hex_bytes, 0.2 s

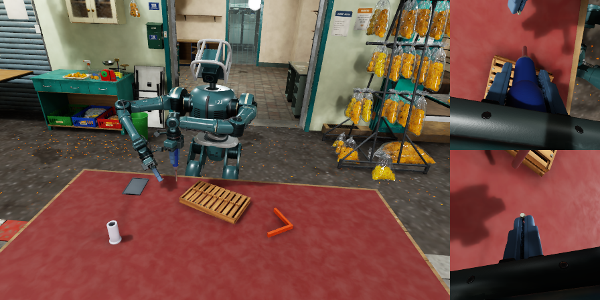R -313 787 1150, 53 75 -40, 10 -53 -84, 2. L -229 668 1152, -1 100 1, 37 0 93, 35. Base. Camera 1625, 1 47 88, 100 -3 0

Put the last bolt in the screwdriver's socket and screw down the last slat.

8D67D98697E6905B15FFF800800800800800800FFF800800800
